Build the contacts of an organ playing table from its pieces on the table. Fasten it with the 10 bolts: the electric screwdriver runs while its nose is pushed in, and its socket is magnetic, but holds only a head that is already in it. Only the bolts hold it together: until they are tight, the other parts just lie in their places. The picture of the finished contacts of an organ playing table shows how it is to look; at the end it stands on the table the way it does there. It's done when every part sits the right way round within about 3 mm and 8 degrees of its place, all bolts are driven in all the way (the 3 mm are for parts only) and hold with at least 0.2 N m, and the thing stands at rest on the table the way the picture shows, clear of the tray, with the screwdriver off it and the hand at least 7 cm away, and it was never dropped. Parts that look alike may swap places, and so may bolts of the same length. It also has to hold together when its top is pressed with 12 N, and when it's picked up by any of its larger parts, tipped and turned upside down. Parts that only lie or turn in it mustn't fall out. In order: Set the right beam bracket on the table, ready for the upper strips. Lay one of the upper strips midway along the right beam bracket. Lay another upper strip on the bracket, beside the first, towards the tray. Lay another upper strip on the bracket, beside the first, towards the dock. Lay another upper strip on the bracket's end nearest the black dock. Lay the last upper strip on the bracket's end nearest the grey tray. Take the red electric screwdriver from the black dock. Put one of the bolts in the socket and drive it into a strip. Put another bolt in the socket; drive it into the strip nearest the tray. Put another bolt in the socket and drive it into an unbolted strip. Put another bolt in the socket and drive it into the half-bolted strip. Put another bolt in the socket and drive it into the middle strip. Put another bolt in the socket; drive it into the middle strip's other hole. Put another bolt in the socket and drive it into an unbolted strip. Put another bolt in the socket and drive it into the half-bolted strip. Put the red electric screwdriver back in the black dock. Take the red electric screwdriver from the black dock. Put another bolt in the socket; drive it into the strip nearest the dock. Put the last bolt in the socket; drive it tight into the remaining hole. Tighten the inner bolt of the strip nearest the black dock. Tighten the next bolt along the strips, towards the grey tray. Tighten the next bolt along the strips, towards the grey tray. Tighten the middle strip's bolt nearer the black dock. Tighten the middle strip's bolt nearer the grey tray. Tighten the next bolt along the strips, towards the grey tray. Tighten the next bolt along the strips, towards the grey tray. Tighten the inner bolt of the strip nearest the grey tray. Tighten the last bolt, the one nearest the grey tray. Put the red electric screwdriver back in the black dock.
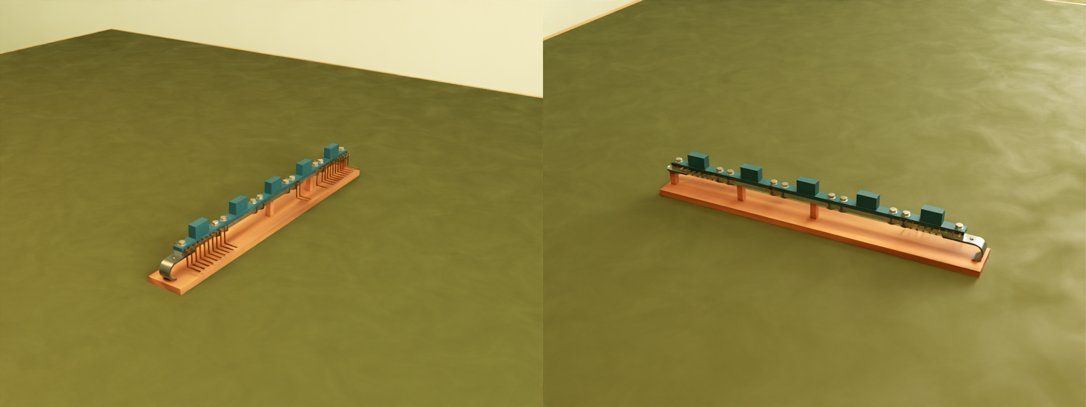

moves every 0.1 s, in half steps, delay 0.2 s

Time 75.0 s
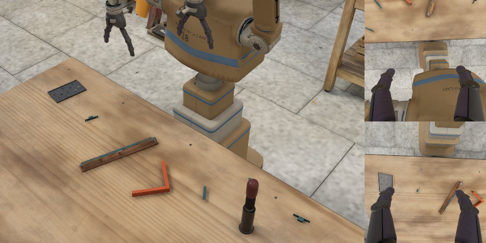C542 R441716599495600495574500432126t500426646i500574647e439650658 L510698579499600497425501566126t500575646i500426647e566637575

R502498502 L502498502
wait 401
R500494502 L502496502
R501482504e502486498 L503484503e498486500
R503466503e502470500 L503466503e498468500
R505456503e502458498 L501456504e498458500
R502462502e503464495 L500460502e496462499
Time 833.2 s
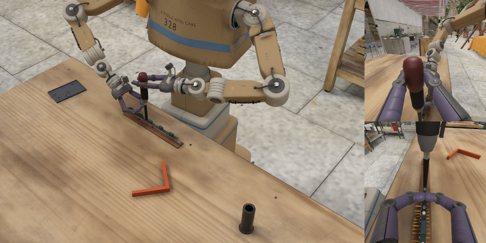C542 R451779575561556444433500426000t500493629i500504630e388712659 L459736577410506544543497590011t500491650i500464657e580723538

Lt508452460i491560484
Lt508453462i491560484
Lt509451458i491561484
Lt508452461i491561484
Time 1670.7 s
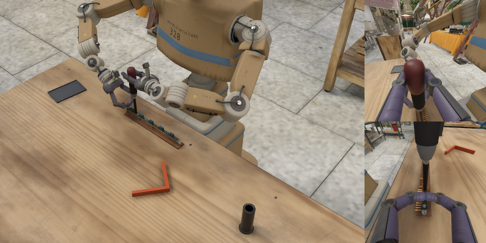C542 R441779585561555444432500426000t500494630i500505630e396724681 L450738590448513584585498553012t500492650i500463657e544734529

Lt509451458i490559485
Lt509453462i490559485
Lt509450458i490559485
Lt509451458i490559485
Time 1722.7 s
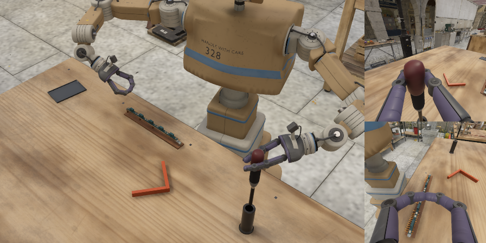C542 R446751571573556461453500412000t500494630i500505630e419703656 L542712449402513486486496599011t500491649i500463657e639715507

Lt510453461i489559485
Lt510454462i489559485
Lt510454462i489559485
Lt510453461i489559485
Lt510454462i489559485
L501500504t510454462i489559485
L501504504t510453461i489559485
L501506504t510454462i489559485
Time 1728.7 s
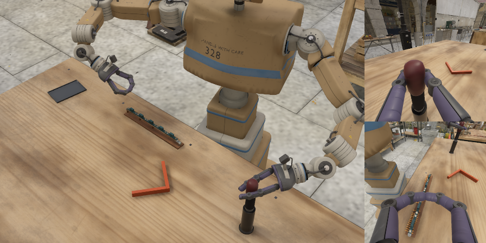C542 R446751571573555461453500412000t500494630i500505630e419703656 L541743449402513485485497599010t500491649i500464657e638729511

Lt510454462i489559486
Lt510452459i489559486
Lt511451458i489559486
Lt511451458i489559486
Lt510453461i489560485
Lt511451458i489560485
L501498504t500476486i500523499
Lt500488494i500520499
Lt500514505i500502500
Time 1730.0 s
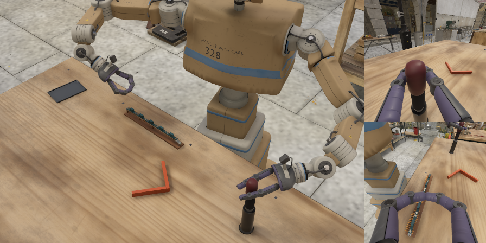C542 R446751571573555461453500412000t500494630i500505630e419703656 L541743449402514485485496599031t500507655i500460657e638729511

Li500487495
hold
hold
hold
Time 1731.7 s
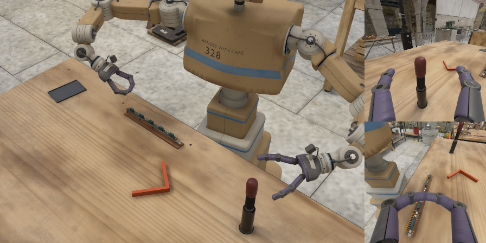C542 R446751571573555461453500412000t500494630i500505630e419703656 L560735452402514485484496599126t500574646i500426647e652725516

L501498504
hold
hold
hold
hold
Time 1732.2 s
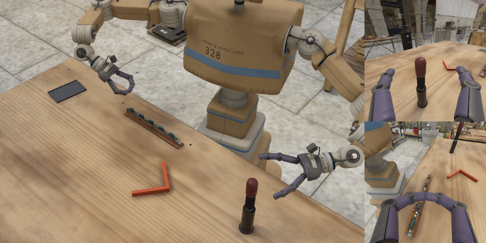C542 R446751571573555461453500412000t500494630i500505630e419703656 L560735452402514485485496599126t500574646i500426647e652724516

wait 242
Rt500498503i500500502
Rt500478513i500521513
Rt500456516i500545516
Rt500454511i500549512
Ri500535504
hold
Rt500496500
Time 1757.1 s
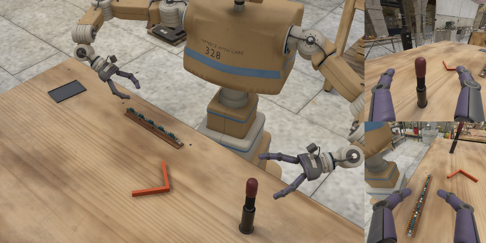C542 R446751571573555461453500412070t500455646i500541647e419703656 L560735452402514485485496599126t500574646i500426647e652724516

Rt500498500
hold
hold
hold
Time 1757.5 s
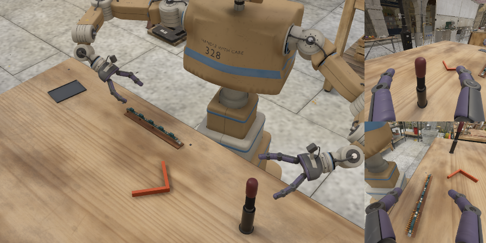C542 R446751571573555461453500412099t500442646i500558647e419703656 L560735452402514485485496599126t500574646i500426647e652724516

hold
hold
hold
hold
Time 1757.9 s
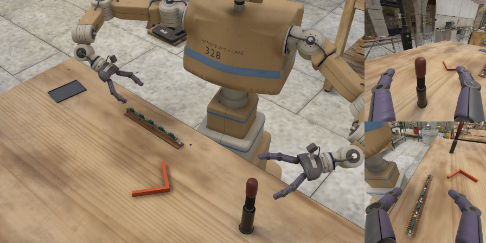C542 R446751571573555461453500412100t500441646i500558647e419703656 L560735452402514485485496599126t500574646i500426647e652724516

hold
hold
hold
hold
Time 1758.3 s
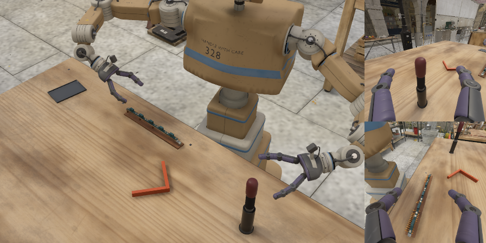C542 R446751571573555461453500412100t500441646i500558647e419703656 L560735452402514485485496599126t500574646i500426647e652724516

done
